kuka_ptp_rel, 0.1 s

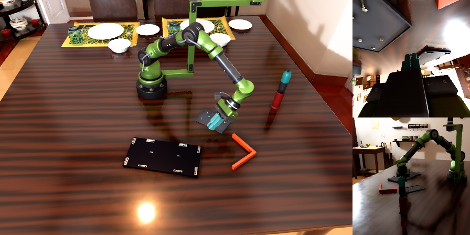R joints -49 49 4 80 -64 95 -68, 362 262 58, 19 -62 -77, 96 29 0, 6. Camera 1111 41 865, -71 6 -70, 9 100 0

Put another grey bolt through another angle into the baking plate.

PTP_REL {A1 2.15, A2 -1.86, A3 -0.11, A4 3.53, A5 -1.15, A6 -5.40, A7 -0.82}
GRIP(4.9)
